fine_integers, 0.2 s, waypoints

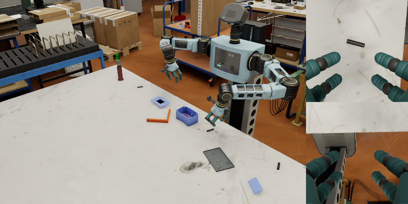R 341 -243 141, -26 1 -97, -2 -100 0, 50, tips 19 -33 131, 19 33 131, -19 32 131, -19 -33 131. L 465 222 83, -6 -28 -96, -100 1 7, 44, tips 19 30 117, 19 -29 118, -19 -30 119, -19 29 118. Base. Camera 1423 985 929, -50 -70 -51, -79 61 -6
34090,-24289,14124,-31114,367,4035,4976,1862,-3303,13109,1857,3293,13096,-1857,3158,13063,-1857,-3255,13097,46478,22152,8302,20438,-20402,2216,4364,1863,3044,11708,1857,-2940,11772,-1857,-2989,11852,-1857,2922,11773,0,0,0

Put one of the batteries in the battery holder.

34072,-24304,14108,-31113,373,4072,4983,1862,-3312,13086,1857,3257,13092,-1857,3195,13068,-1857,-3265,13090,47077,21912,6166,17579,-22468,3109,2308,1863,2191,11110,1857,-1822,11094,-1857,-1864,11156,-1857,1855,11095,13,-2,0
